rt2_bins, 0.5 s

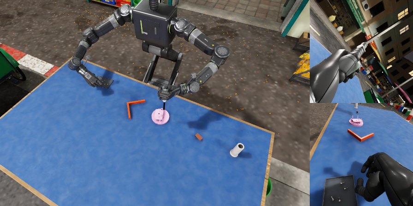R 508 -200 66, -39 19 -90, 41 91 2, 6, tips 18 32 106, 18 62 108, 6 43 74, -10 40 66, -21 39 60. L 561 293 338, 18 -96 21, -97 -21 -11, 0, tips 67 -95 80, 22 -49 87, 5 -40 81, -11 -38 76, -29 -49 76. Base. Camera 1132 586 1065, -52 -28 -81, -46 89 -1

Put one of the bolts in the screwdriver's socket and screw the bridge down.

0 120 126 122 124 117 198 240 128 128 128 128 128 128 128 128 128 128 128 128 128 128 128 128 128 128 128 128 128 255 128 128 128 128 128 128 128 128 128 128 128 128 128 128 128 128 128 128
